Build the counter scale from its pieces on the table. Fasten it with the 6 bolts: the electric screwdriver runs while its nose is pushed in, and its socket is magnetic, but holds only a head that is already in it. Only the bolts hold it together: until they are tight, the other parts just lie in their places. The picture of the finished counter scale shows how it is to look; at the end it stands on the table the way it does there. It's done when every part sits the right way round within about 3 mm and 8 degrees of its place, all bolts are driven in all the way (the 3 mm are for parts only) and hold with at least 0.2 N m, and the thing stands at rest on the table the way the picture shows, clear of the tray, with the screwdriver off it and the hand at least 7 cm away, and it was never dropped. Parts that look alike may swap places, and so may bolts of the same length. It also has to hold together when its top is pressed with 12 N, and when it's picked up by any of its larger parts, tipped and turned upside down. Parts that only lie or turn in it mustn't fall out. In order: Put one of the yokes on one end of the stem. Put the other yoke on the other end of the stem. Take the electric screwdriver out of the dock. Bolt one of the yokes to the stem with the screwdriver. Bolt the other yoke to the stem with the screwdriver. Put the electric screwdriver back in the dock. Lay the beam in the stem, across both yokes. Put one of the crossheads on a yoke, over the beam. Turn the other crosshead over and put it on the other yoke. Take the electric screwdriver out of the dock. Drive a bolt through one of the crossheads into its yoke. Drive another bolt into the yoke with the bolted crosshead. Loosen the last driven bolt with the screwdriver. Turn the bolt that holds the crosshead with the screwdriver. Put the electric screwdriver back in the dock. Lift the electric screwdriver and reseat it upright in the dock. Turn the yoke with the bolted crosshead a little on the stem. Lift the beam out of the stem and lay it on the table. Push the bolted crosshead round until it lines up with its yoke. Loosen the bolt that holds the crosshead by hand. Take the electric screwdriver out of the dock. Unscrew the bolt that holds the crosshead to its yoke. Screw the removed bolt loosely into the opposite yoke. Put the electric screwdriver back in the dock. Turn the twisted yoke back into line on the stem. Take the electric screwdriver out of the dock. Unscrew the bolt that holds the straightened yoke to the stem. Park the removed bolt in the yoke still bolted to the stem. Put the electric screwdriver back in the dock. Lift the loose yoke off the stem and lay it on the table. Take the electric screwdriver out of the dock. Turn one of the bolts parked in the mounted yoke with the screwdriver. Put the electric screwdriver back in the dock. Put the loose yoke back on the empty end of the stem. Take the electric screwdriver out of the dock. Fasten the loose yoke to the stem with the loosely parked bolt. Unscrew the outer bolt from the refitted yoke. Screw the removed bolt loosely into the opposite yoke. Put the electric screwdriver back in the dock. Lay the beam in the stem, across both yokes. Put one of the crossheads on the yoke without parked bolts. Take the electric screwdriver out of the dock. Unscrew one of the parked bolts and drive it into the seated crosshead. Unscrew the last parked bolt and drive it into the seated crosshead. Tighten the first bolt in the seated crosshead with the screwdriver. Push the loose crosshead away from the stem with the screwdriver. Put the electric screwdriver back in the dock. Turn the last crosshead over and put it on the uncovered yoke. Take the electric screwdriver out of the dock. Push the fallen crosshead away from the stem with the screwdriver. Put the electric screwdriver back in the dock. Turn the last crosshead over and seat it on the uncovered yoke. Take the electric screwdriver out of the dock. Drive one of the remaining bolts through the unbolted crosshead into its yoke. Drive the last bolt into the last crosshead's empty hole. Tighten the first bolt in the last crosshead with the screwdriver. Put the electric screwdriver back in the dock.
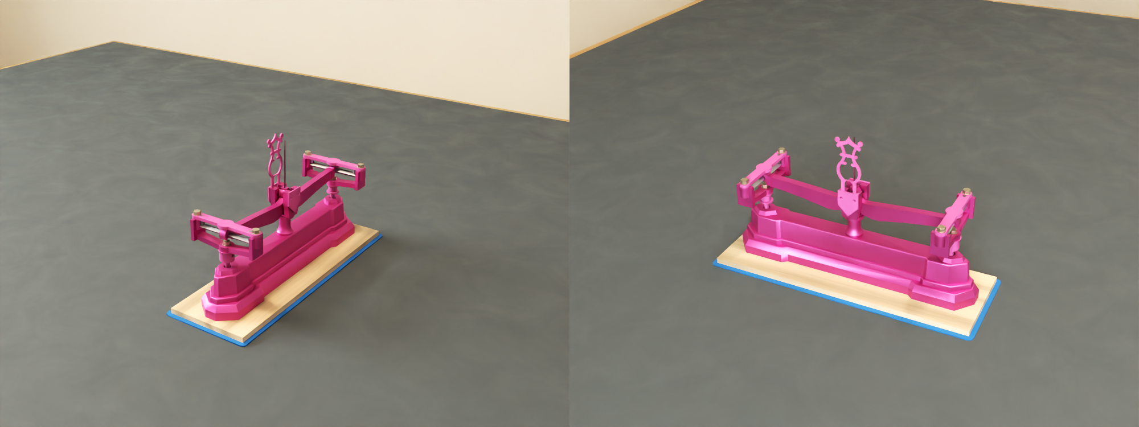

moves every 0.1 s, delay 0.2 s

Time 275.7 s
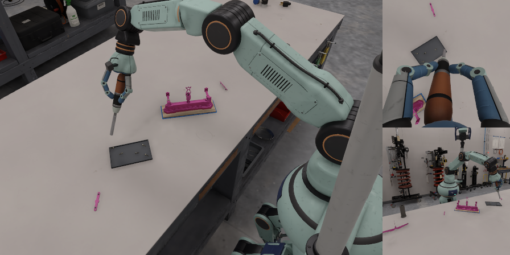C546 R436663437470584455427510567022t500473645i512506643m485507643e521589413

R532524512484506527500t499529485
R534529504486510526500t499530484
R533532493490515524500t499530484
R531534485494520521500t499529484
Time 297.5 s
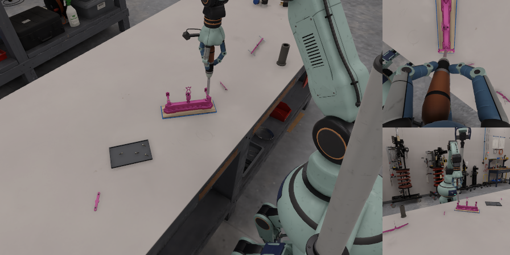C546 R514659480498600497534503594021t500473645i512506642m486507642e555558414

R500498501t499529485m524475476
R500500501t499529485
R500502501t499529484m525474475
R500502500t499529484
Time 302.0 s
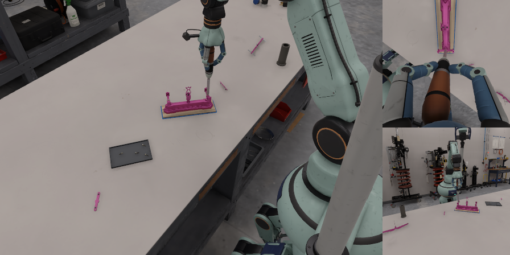C546 R514660480498600497534503594021t500473645i512506642m486507642e555559415

R500502500t499529484
R500499500t499529485
Rt499529485m524475477
Rt499529484m525474475
Rt499529484
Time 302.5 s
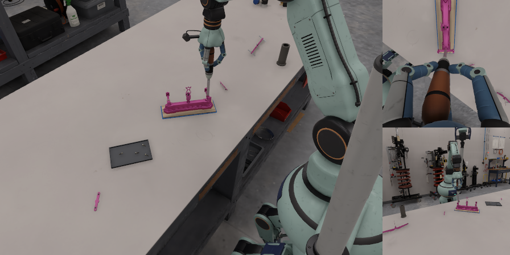C546 R514660480498600497534503594022t500473645i512506642m486507643e555559415

Rt499529485m524475476
Rt499529484
Rt499529485
Rt499529484
Rt499529484
Rt499529484
Rt499529484
Rt499529484
Rt499529484
Rt499529484
Rt499529484
Rt499529484
Rt499529484
Rt499529484
Rt499529484
Rt499529484
Rt499529484
Rt499529484
Rt499529484
Rt499529484
Rt499529484
Rt499529484i487492491
Rt499529484
Rt499529484
Rt499529484
Rt499529484
Rt499529484
Rt499529484
Rt499529484
Rt499529484
Rt499529484
Rt499529484
Rt499529484
Rt499529484
Rt499529484
Rt499529484
Rt499529484
Rt499529484
Rt499529484
Rt499529484
Rt499529484
Rt499529484
Rt499529484
R500500499t499529484
R500501499t499529484
R500503500t499529484
R500506500t499529485m524475477
R500507500t499529485m523475478
R500506500t499529485
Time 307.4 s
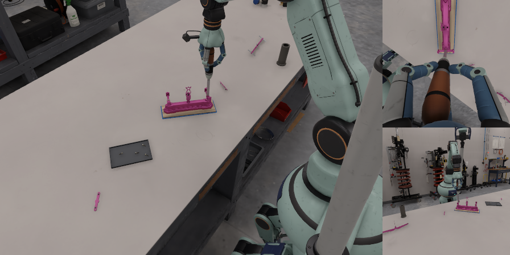C546 R514661480498600497534503594022t500473645i512506642m485507642e555559415

Rt499528485
R500505500t499528485
Rt499529485i487492492
R500505500t499529485
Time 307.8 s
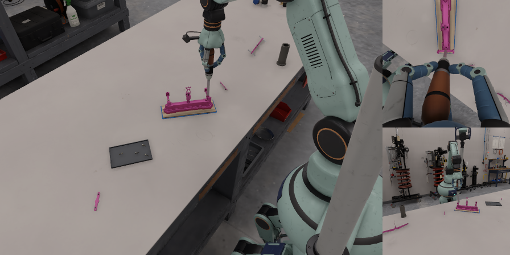C546 R514662480498600497534503594022t500473645i512506642m485507642e555559415

Rt499529485
R500505500t499528485
Rt499529485
Rt499529485
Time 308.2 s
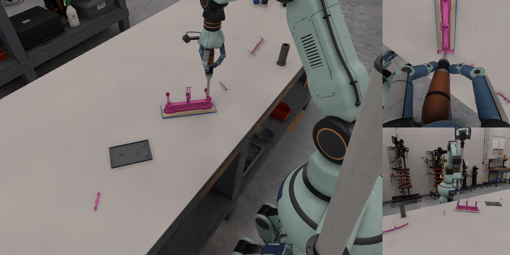C546 R514662480498600497534503594022t500473645i512506642m485507642e555559415

R500505500t499529485
Rt499529485
R500505499t499528485
Rt499529485
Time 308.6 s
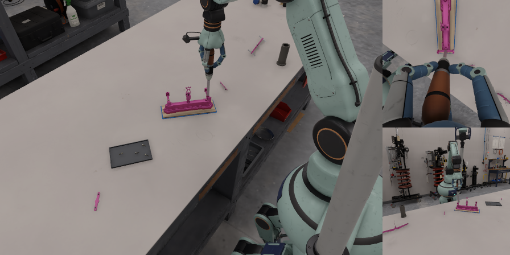C546 R514662480498600497534503594021t500473645i512506642m485507642e555559416

Rt499529485
R501505500t499529484
Rt499529485
R500505500t499529485
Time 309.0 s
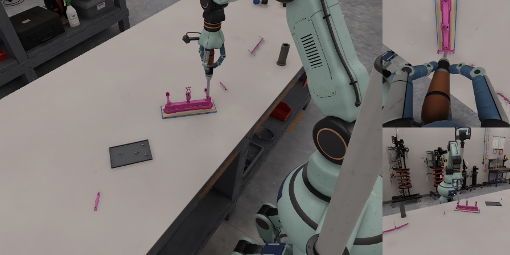C546 R514662480498600497534503594021t500473645i512506642m485507642e555559415

Rt499528485m523475477
Rt499528485
R500505500t499529484
Rt499529485m523475478
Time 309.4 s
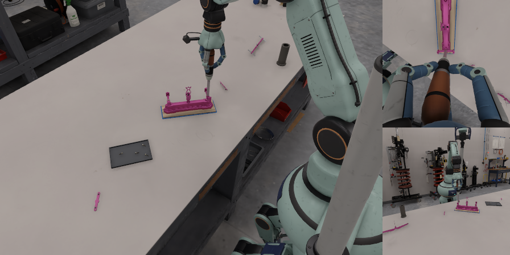C546 R514662480498600497534503594021t500473645i512506642m485507642e555559416

R500503501t499528485
R500499500t499528485
R499498500t499528485
R499499500t499529485m524475477
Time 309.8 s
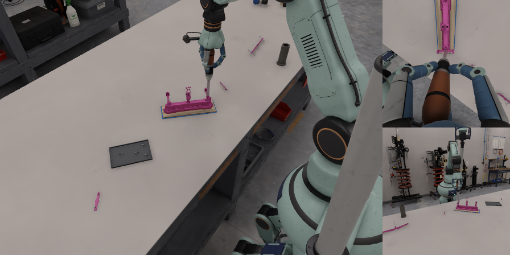C546 R514662481498600497534504594021t500473645i512506642m485507642e555559416

Rt499529484m524475476
Rt499529484
Rt499529485m524475477
Rt499529485
Rt499529485
Rt499529484
Rt499529484m524475476
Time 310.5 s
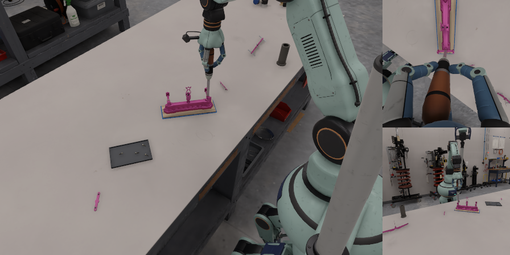C546 R514661480498600497534504594022t500473645i512506642m485508642e555559415

Rt499529484
Rt499529485
Rt499529485m524475477
Rt499529485
Rt499529484
Rt499529484m524475476
Rt499529484
Rt499529484
Rt499529485i488491492m524475477
Rt499529485
Rt499529484m524475476
Rt499529485
Rt499529485
Rt499529485
Rt499529485
Rt499529485
Rt499529485
Rt499529485
Rt499529485
Rt499529485
Rt499529485
Rt499529485
Rt499529485
Rt499529485
Rt499529485
Rt499529485
Rt499529485
Rt499529485
Rt499529485
Rt499529485
Rt499529485
Rt499529485
Rt499529485
Rt499529485
Rt499529484
Rt499529484
Rt499529485
Rt499529485
Rt499529485
Rt499529485
Rt499529484
Rt499529484
Rt499529485
Rt499529485
Rt499529485
Rt499529484
Rt499529484i487492492
Rt499529485
Rt499529484
Rt499529484
Rt499529484
Rt499529484
Rt499529484
Rt499529484
Rt499529484
Rt499529484
Rt499529484
Rt499529484
Rt499529484
Rt499529484
Rt499529484
Rt499529484
Rt499529484
Rt499529484
Rt499529484
Rt499529484
Rt499529484
Rt499529484
R500501500t499529484
R500503500t499529484
R500508499t499529485m524475477
R500510499t499529485m523475477
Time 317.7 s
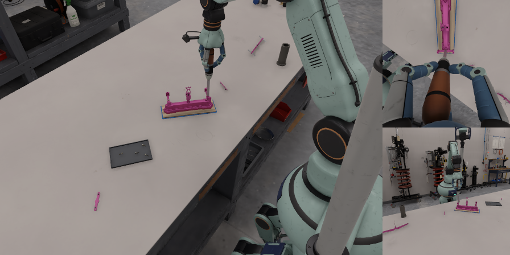C546 R514661481498600497534503594022t500474645i512507642m485508642e555559415

R500508500t499528485
Rt499528485i488492492m522476479
R500505500t499528485
R500502500t499528485
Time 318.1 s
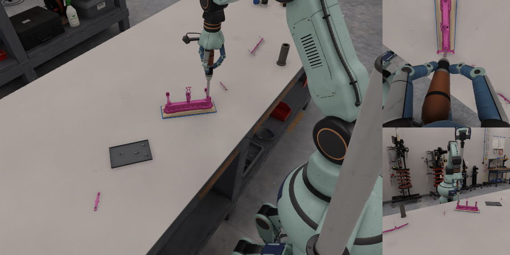C546 R514663480498600497534503594022t500473645i512506642m486507642e554560416

R500498500t499528485m523475478
R500496500t499529485i484493492m522472475
R500497500t499529484i480494490m517471477
Rt499529484m516473480
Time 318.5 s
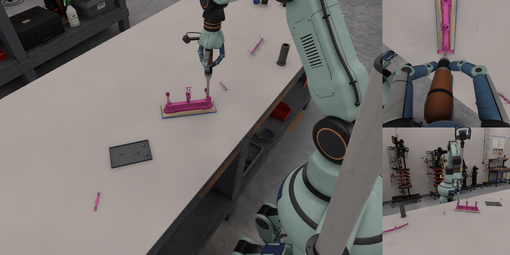C546 R514662480498600497534504594022t500474645i517505643m491510641e555559415

Rt499529484m516473480
Rt499530484i482493490m518473478
Rt499530484m520472477
Rt499530483m520473477
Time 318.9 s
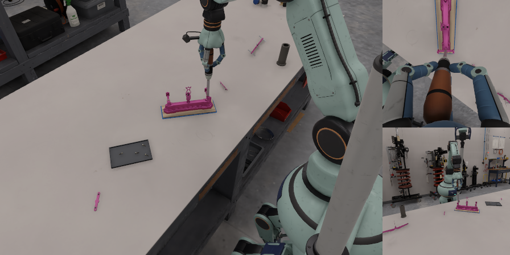C546 R514661480498600497534503594022t500473645i514507643m488509642e555559415

Rt499529484m519473478
R500499500t499529484
R500500500t499529484m520473478
R500502499t499529484
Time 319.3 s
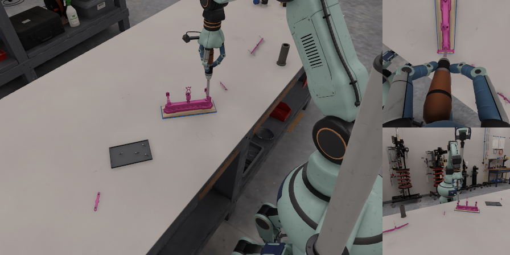C546 R514661480498600497534503594022t500474645i513507643m488509642e555559415

R500507499t499529484m520473478
R501510500t499529484m519474479
R500502500t499529485
R500495500t499528485m520471476
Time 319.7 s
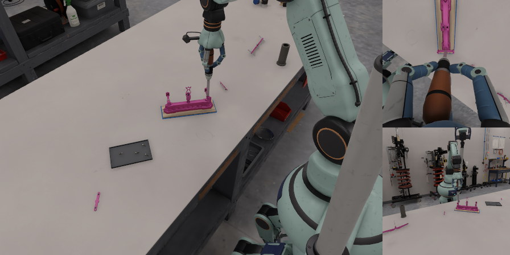C546 R514663480498600497534503594021t500473645i513507643m488509642e555559416

Rt499528485i477495489m516469477
R500499500t499529484m517472479
Rt499528485i482492489m517473480
Rt499528485
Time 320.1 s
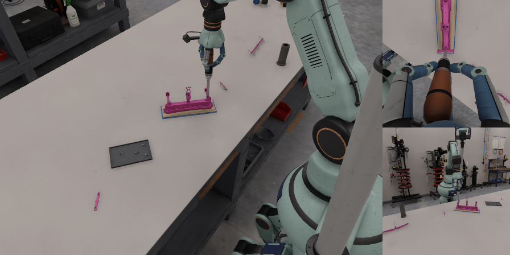C546 R514662480498600497534503594021t500473645i513507643m488509642e555559415

Rt499529484i485491490m520474478
Rt499529484m521474478
Rt499529485
Rt499529485
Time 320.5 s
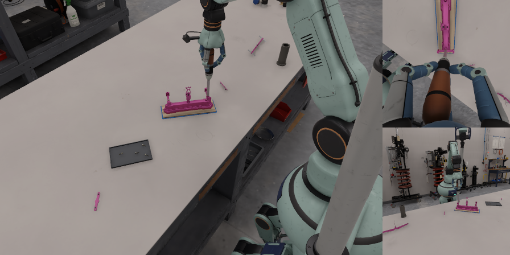C546 R514662480498600497534503594021t500474645i512508643m487508642e555559415

R500500500t499529485i485490490
R500501500t499529484
R500505500t499529484
R500510500t499529485
R500507500t499528485m520474479
R500497499t499528485m519473479
R500495500t499528485i478494489m516470478
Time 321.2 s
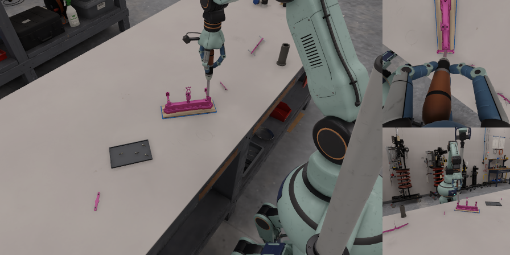C546 R514663480498600497534503594021t500473645i513507643m488509642e554559416

R500498500t499529484i477494488
Rt499529484m517473479
Rt499529485i482491489m517474480
Rt499529485i484490489m519474480
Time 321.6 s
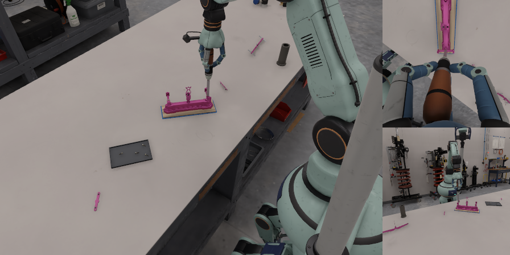C546 R514662480498600497534503594021t500473645i513507643m488508642e555559415

Rt499529484m522474477
Rt499529484
Rt499529484
Rt499529485i485490490
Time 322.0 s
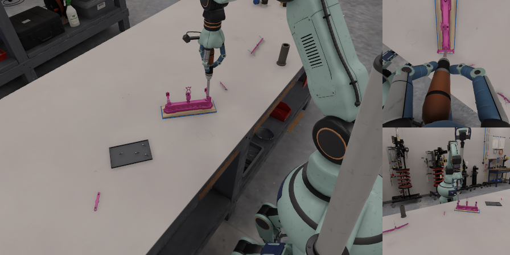C546 R514662480498600497534503594021t500473645i511508642m486508642e555559415

Rt499529485
Rt499529485
Rt499529484i486489490
Rt499530484
Rt499529485
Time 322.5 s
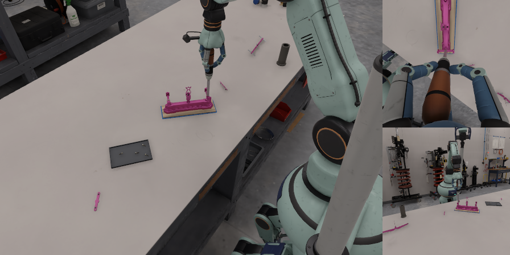C546 R514662480498600497534503594021t500473645i511508643m487508642e555559415

Rt499529485
Rt499529485m523474477
Rt499529485
Rt499529484
Rt499530484i486489490
Rt499530484
Rt499529485
Rt499529485
Rt499529485
Rt499529484
Rt499529484
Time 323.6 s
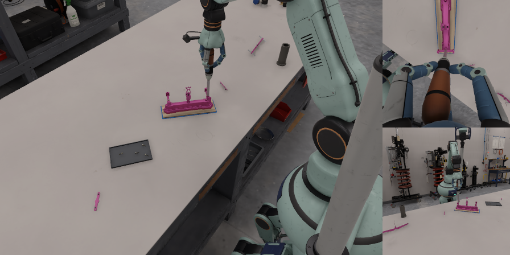C546 R514662480498600497534503594021t500473645i512507643m487508642e555559415

Rt499529484i486488490
Rt499529484
Rt499529485
Rt499529485
Rt499529485
Rt499529485
Rt499529485i486488490
Rt499529485
Rt499529485m522475478
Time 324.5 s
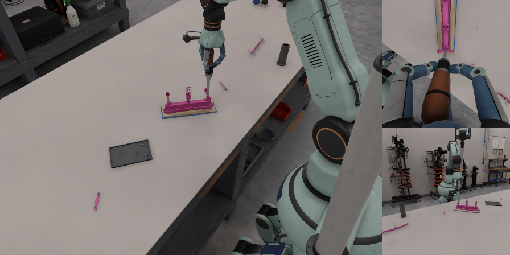C546 R514661480498600497534503594021t500473645i512507643m487507642e555559415

Rt499529485
Rt499529485
Rt499529485
Rt499529484
Rt499529484
Rt499529484
Rt499530484
Rt499530484
Rt499529484
Rt499529484
Rt499530484m521475478
Rt499530484
Rt499529484
Rt499529484
Rt499530484i487487489
Rt499530484
Rt499530484
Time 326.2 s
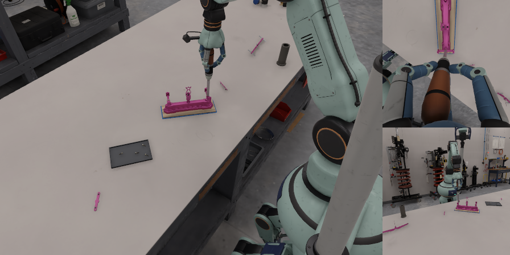C546 R514661480498600497534503594021t500473645i512507643m487507642e555559415

Rt499530484
Rt499530484
Rt499530484
Rt499530484
Rt499530484m521475479
Rt499530484
Rt499530484
Rt499530484
Rt499530484
Rt499530484
Rt499530484
Rt499530484
R500498500t499530484
R499497500t499530484
R500494500t499530484
R501491500t499530484
R503486502t499530484
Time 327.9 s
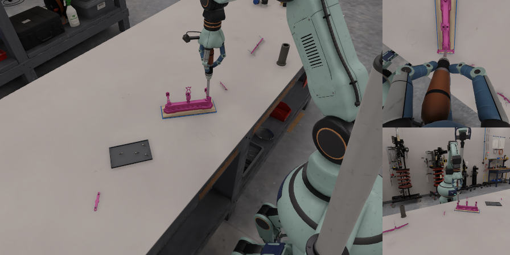C546 R514661480498600497534504594021t500473645i512506643m487507642e555559415

R507482506499500500500t499530484
R515478511498501500500t499530484
R523475517498503500500t499530484
R531474521499505500500t499530484
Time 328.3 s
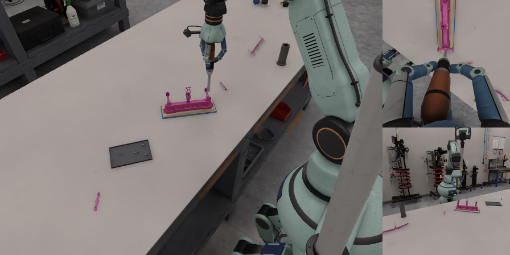C546 R516656482498600497534504594021t500473645i512506643m487507642e556558414

R537475523500506500500t499530484
R541476524500506500500t499530484
R544477525501507499500t499530484
R544479524501507499500t499530484
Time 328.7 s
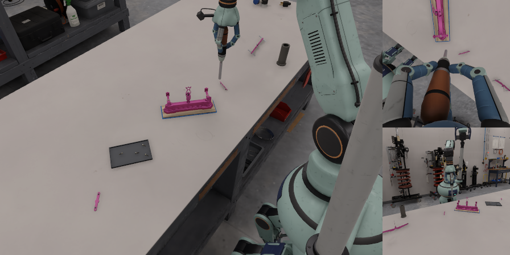C546 R528645490497600495540505592021t500473645i512506643m487507642e562556416

R543481522501507499500t499530484
R544482523501507500500t499530484
R544483525502507500500t499530484m520476480
R544485525501506499500t499530484
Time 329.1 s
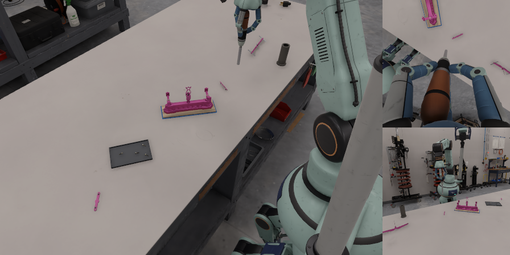C546 R550635502497600497551504586021t500473645i512506643m487507642e571557421

R545486526501505499500t499530484
R542490525500504500500t499530484i487487490
R536496521499503500500t499530484
R526500517499501500500t499530484
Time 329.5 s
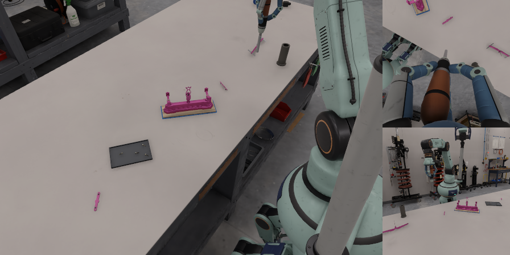C546 R570628514497600499558503581021t500473645i512506643m487507642e579562429

R517502513499500500500t499530484
R509502507t499530484
R504501502t499530484i487486489
R501499500500500500500t499530484
